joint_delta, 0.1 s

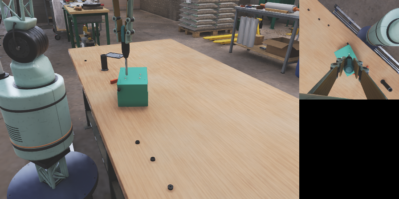R joints 62 0 132 -1 48 -57, 226 -378 314, -1 0 -100, 9 100 0, 34. Torso joints 15. Base. Camera -607 -960 538, 78 43 -46, 48 -88 0

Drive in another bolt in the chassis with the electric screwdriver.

R476510491468515545487 B500500500
